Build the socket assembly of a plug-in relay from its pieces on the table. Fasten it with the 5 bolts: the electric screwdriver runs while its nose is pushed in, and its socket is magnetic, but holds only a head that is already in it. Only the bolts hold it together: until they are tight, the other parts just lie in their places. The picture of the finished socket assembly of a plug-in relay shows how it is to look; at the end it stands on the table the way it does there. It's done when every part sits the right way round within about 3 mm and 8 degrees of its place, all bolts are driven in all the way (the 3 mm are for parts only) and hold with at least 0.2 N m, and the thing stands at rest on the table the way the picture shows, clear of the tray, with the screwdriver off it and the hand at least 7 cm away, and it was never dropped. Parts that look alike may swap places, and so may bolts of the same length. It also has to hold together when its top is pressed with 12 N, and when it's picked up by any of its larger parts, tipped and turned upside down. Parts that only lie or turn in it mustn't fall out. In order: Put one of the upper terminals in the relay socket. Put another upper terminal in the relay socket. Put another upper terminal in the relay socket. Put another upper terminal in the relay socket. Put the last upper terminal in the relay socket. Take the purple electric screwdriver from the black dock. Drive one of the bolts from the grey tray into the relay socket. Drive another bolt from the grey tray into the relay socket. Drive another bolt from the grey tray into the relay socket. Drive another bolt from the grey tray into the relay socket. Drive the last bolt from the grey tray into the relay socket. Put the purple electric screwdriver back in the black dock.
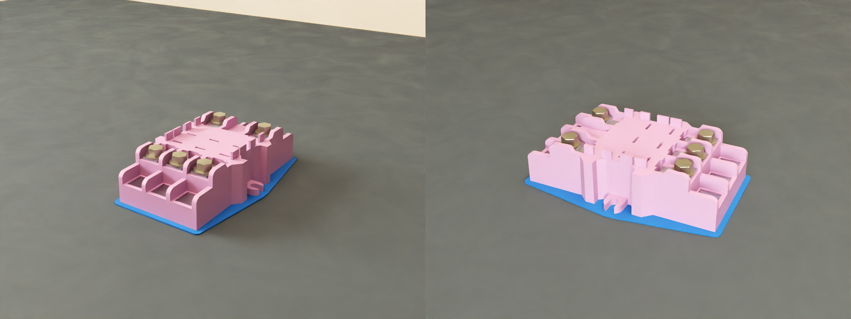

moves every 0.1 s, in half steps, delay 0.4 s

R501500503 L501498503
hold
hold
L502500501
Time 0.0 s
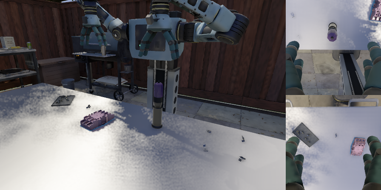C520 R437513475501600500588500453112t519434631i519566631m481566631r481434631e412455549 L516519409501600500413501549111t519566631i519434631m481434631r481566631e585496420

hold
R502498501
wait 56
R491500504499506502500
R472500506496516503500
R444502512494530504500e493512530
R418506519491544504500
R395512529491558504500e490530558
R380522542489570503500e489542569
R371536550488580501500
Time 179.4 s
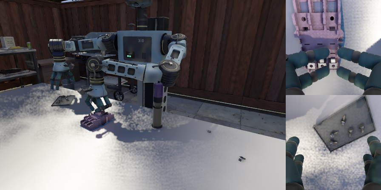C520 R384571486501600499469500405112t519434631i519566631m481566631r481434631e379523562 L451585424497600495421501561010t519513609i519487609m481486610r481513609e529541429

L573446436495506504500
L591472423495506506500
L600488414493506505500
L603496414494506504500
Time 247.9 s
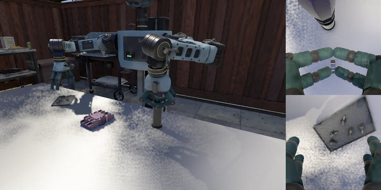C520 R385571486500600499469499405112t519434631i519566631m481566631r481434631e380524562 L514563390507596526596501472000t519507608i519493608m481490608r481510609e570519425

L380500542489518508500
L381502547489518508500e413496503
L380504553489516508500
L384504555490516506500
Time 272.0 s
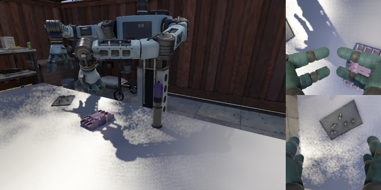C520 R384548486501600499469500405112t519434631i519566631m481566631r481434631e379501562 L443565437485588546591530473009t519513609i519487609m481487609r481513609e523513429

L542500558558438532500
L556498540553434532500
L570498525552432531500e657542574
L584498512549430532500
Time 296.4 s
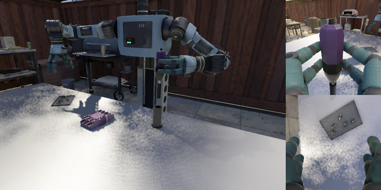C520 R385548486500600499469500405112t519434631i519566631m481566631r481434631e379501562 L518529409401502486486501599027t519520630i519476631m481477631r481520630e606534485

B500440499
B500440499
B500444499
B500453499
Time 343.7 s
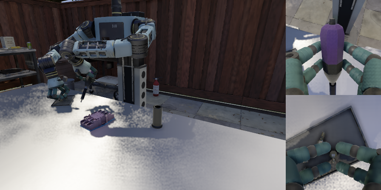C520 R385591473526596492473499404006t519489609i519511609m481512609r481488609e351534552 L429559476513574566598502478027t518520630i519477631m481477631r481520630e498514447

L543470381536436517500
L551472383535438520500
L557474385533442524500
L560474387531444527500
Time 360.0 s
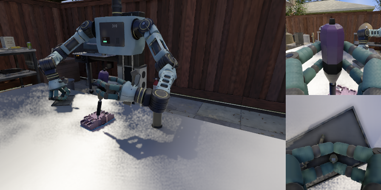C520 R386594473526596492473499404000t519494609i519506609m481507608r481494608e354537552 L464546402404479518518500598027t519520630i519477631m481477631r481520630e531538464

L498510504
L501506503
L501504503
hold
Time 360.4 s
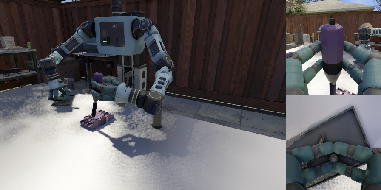C520 R386594473526596492473499404000t519494609i519506609m481507608r481494608e354537552 L459549403404479518518500598027t519520630i519477631m481477631r481520630e528541465

L502500501
hold
hold
L498496504497500496500
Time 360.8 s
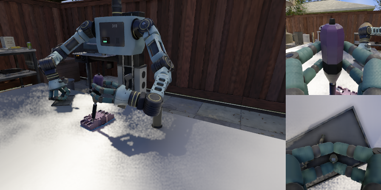C520 R386594473526596492473499404000t519494609i519506609m481507608r481494608e354537552 L459550403404479518518500598027t519520630i519477631m481477631r481520630e527541464

L490494506494500490500
L480492512493500483500
L470492514494500477500
L466492514493500474500
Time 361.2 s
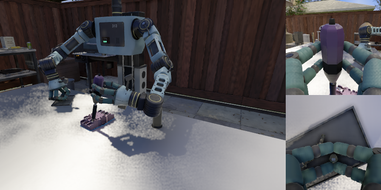C520 R386594473526596492473499404000t519494609i519506609m481507608r481494608e354537552 L459551403404479518518500598027t519520630i519477631m481477631r481520630e526541464

L469492513494500477500
L474492511494500481500
L484496510497500487500
hold
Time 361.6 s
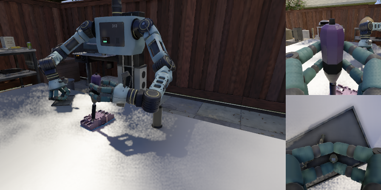C520 R386594473526596492473499404000t519494609i519506609m481507608r481494608e354537552 L456551404403487519519501598027t519520630i519477631m481477631r481520630e529541465

L498500504499500497500
hold
hold
hold
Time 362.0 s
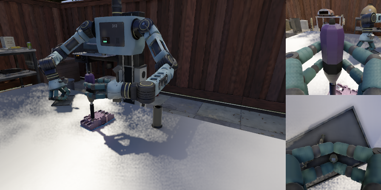C520 R386594473526596492473499404000t519494609i519506609m481507608r481494608e354537552 L451550405402500519519502598027t519520630i519477631m481477631r481520630e532539465

hold
hold
hold
Lm500539478
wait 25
L499496502t499476490
L503490499
L506486496t500476490
L507488499r500462477
L505492503
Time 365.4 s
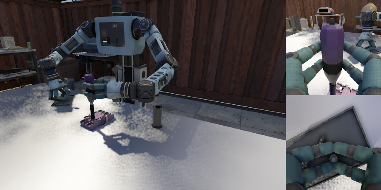C520 R386594473526596492473499404000t519494609i519506609m481507608r481494608e354537552 L451551405402501519519502598027t519520630i519477631m481477631r481520630e532539465

hold
hold
L501500503
L499502502
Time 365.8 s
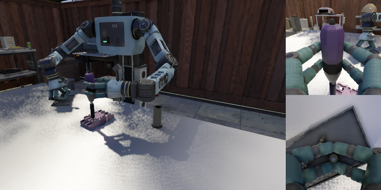C520 R386594473526596492473499404000t519494609i519506609m481507608r481494608e354537552 L452549405402501519519502598027t518520630i519477631m481477631r481520630e532539465

hold
hold
hold
hold
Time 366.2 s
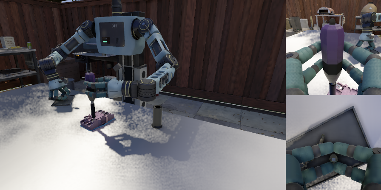C520 R386594473526596492473499404000t519494609i519506609m481507608r481494608e354537552 L452549405402501519519502598027t519520630i519477631m481477631r481520630e533539465

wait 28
L501500503
L501504503
L501506503
L501508503
L501510503
L501510503
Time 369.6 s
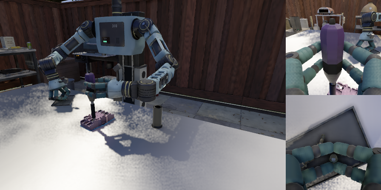C520 R386594473526596492473499404000t519494609i519506609m481507608r481494608e354537552 L452550405402501519519502598027t519520630i519477631m481477631r481520630e532539465

hold
hold
hold
L499508502501500498500
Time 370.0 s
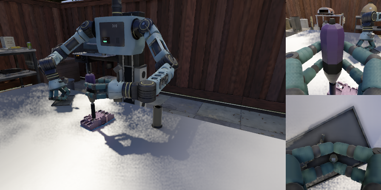C520 R386594473526596492473499404000t519494609i519506609m481507608r481494608e354537552 L452551405402501519519502598027t519520630i519477631m481477631r481520630e532539465

hold
hold
hold
hold
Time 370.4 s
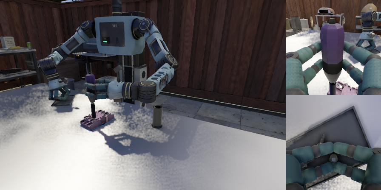C520 R386594473526596492473499404000t519494609i519506609m481507608r481494608e354537552 L452551405402501519519502598027t519520630i519477631m481477631r481520630e532539465

hold
hold
L501506503
hold
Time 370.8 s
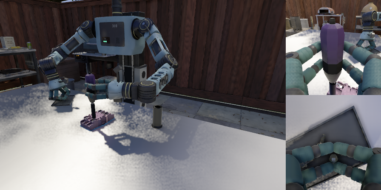C520 R386594473526596492473499404000t519494609i519506609m481507608r481494608e354537552 L452551405402501518518502598027t519520630i519477631m481477631r481520630e532539465

hold
hold
hold
hold
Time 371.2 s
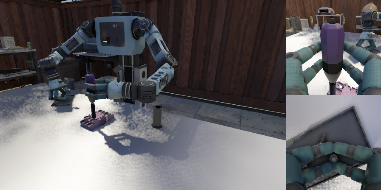C520 R386594473526596492473499404000t519494609i519506609m481507608r481494608e354537552 L452551405402501518519502598027t519520631i519477631m481477631r481520630e532539465

hold
hold
hold
hold
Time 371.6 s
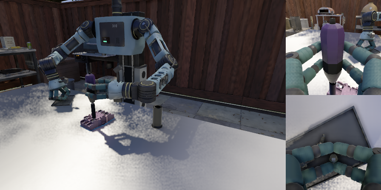C520 R386594473526596492473499404000t519494609i519506609m481507608r481494608e354537552 L452551405402501518519502598027t519520631i519477631m481477631r481520630e532539465

hold
hold
hold
hold
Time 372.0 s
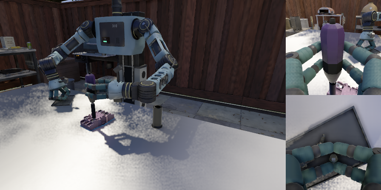C520 R386594473526596492473499404000t519494609i519506609m481507608r481494608e354537552 L452551405402501518518502598027t519520631i519477631m481477631r481520630e532539465

hold
hold
hold
Lm501539478
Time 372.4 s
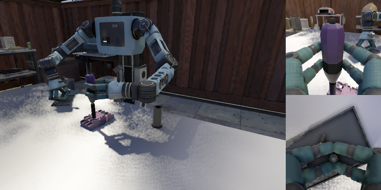C520 R386594473526596492473499404000t519494609i519506609m481507608r481494608e354537552 L452551405402501518519502598027t519520631i519477631m481477631r481520630e532539465

Lm501539478r501462477
Li501538479m501539478r501462477
Li501538479m501539478r501462477
Li501538479m501539478r501462477
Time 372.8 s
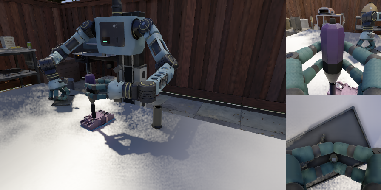C520 R386594473526596492473499404000t519494609i519506609m481507608r481494608e354537552 L452551405402501518519502598027t519520631i519477631m481477631r481520630e532539465

Lm501539478r501462477
Li501538479m501539478r501462477
Li501538479m501539478r501462477
Li501538479m501539478r501462477
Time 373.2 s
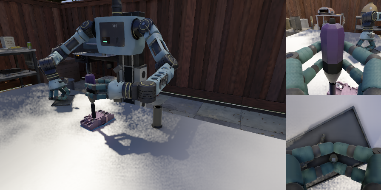C520 R386594473526596492473499404000t519494609i519506609m481507608r481494608e354537552 L452551405402501518518502598027t519520631i519477631m481477631r481520630e532539465

Li501538479m501539478r501462477
Li501538479m501539478r501462477
Li501538479m501539478r501462477
Li501538479m501539478r501462477
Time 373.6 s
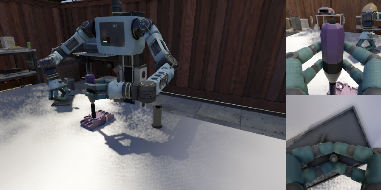C520 R386594473526596492473499404000t519494609i519506609m481507608r481494608e354537552 L452551405402501518519502598027t519520631i519477631m481477631r481520630e532539465

Li501538479m501539478r501462477
Li501538479m501539478r501462477
Li501538479m501539478r501462477
Li501538479m501539478r501462477
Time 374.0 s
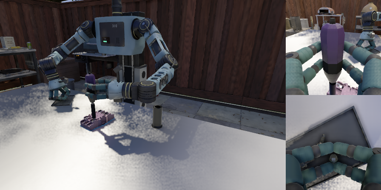C520 R386594473526596492473499404000t519494609i519506609m481507608r481494608e354537552 L452551405402501518519502598027t519520631i519477631m481477631r481520630e532539465

L501508503i501538479m501539478r501462477
L499514502t499475489i501538479m501539478r501462477
L499518502i501538479m501539478r501462477
L499514502i501538479m501539478r501462477
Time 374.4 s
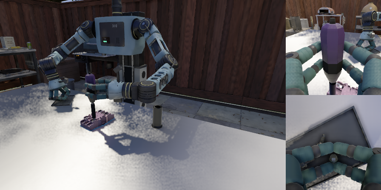C520 R386594473526596492473499404000t519494609i519506609m481507608r481494608e354537552 L452551405402501518518502598027t519520631i519477631m481477631r481520630e532539465

L502508501t500474487i500539479m500539479r500462479
L503502499
L503498499
hold
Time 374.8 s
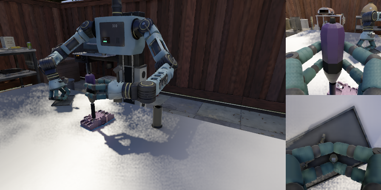C520 R386594474526596492473499404000t519494609i519506609m481507608r481494608e354537552 L452551405402501518519502598027t518520631i519477631m481477631r481520630e531539465

hold
hold
hold
hold
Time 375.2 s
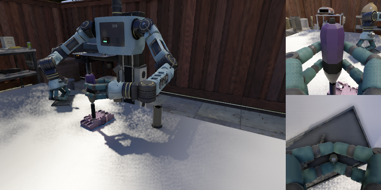C520 R386594473526596492473499404000t519494609i519506609m481507608r481494608e354537552 L452550405402501518519502598027t519520630i519477631m481477631r481520630e532539465

hold
hold
Lr500462478
hold
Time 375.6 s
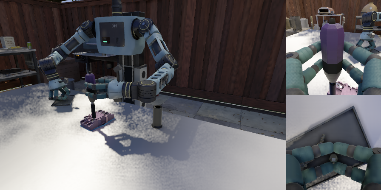C520 R386594473526596492473499404000t519494609i519506609m481507608r481494608e354537552 L452550405402501519519501598027t519520630i519477631m481477631r481520630e532539465

hold
hold
Lt500475488
hold
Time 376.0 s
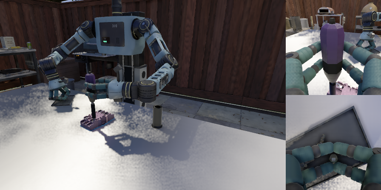C520 R386594473526596492473499404000t519494609i519506609m481507608r481494608e354537552 L452550405402501519519501598027t519520630i519477631m481477631r481520630e532539465

hold
hold
hold
hold
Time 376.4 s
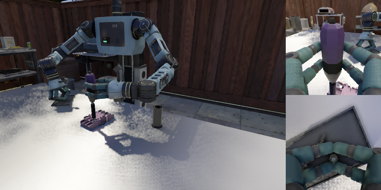C520 R386594473526596492473499404000t519494609i519506609m481507608r481494608e354537552 L452550405402501519519501598027t519520630i519477631m481477631r481520630e532539465

hold
hold
hold
hold
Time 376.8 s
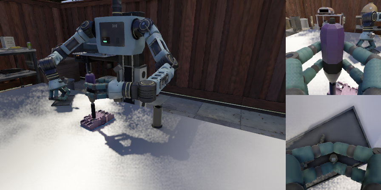C520 R386594473526596492473499404000t519494609i519506609m481507608r481494608e354537552 L452550405402501519519501598027t519520630i519477631m481477631r481520630e532539465

hold
hold
hold
hold
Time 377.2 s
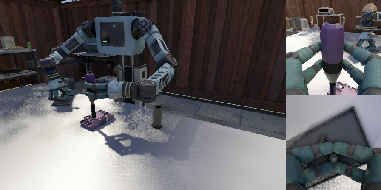C520 R386594473526596492473499404000t519494609i519506609m481507608r481494608e354537552 L452550405402501519519501598027t519520630i519477631m481477631r481520630e532539465

hold
hold
hold
hold
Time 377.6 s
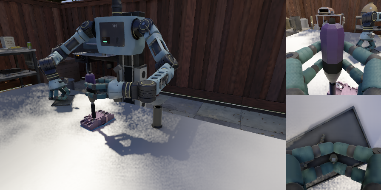C520 R386594473526596492473499404000t519494609i519506609m481507608r481494608e354537552 L452550405402501519519502598027t519520630i519477631m481477631r481520630e532539465

hold
hold
hold
hold
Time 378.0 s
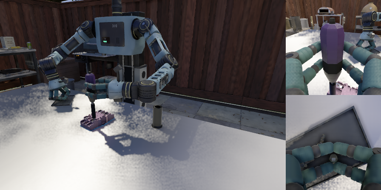C520 R386594473526596492473499404000t519494609i519506609m481507608r481494608e354537552 L452550405402501519519502598027t519520630i519477631m481477631r481520630e532539465

hold
hold
L496504503
L494510504
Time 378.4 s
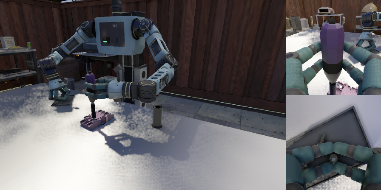C520 R386594473526596492473499404000t519494609i519506609m481507608r481494608e354537552 L452550405402501519519502598027t519520630i519477631m481477631r481520630e532539465

L494514504
L495514504
L500514504
L501516503
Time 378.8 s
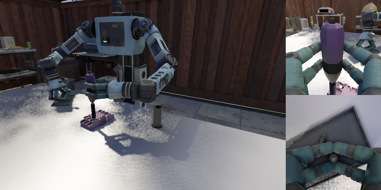C520 R386594473526596492473499404000t519494609i519506609m481507608r481494608e354537552 L452550405402501519519502598027t519520630i519477631m481477631r481520630e532539465

hold
L502516501t499474488
hold
hold
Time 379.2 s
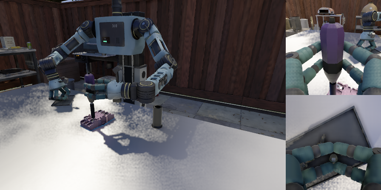C520 R386594473526596492473499404000t519494609i519506609m481507608r481494608e354537552 L451551405402501519519502598027t519520630i519477631m481477631r481520630e531539465

hold
hold
hold
hold
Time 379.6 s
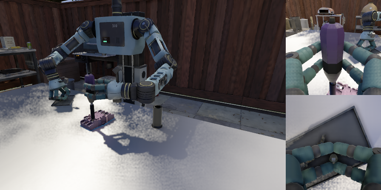C520 R386594473526596492473499404000t519494609i519506609m481507608r481494608e354537552 L451553405402502519519501598027t518520630i519477631m481477631r481520630e531540465

hold
hold
hold
hold
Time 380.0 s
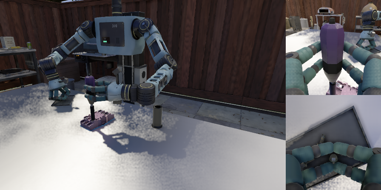C520 R386594473526596492473499404000t519494609i519506609m481507608r481494608e354537552 L451553405402501519519501598027t518520630i519477631m481477631r481520630e531540465

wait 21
L501500503t500474488
L501496503
L501492503
L501490503
L503488504
L504488502
L504490502
